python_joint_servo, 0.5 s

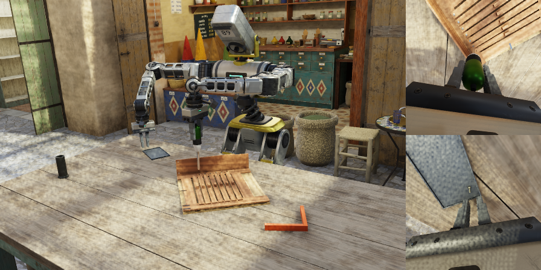R joints 101 73 -127 104 -93 64 -25, 384 -391 35, -1 -1 -100, 83 -56 0, 15. L joints 93 16 -87 70 91 -94 -37, 529 68 194, 1 0 -100, 100 0 1, 35. Torso joints 370. Base. Camera 1705 1019 677, -75 -59 -30, -60 80 -6
right.servo_j([1.771, 1.273, -2.222, 1.810, -1.632, 1.120, -0.441])
right.gripper.move(0.015)
left.servo_j([1.617, 0.288, -1.513, 1.217, 1.590, -1.646, -0.642])
left.gripper.move(0.035)
torso.move(0.370)
base.move(0.000, 0.000, 0.000)

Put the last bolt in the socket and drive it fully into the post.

right.servo_j([1.755, 1.221, -2.269, 1.794, -1.631, 1.043, -0.415])
right.gripper.move(0.010)
left.servo_j([1.615, 0.290, -1.513, 1.223, 1.589, -1.644, -0.639])
left.gripper.move(0.026)
torso.move(0.372)
